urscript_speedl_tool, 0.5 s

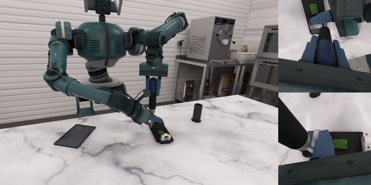R 96 317 608, 79 50 35, 40 0 -92, 0. L 65 200 626, 2 100 -1, -98 3 20, 31. Base. Camera 373, 1 31 95, 100 -4 0

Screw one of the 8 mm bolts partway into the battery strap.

speedl(in_tool([0.000, 0.000, 0.000, 0.00, 0.00, 0.00]), a=5) # right
rq_move(255) # right
speedl(in_tool([-0.001, 0.000, -0.015, 0.00, 0.00, 0.00]), a=5) # left
rq_move(254) # left
set_base([0.000, 0.000, 0.000])
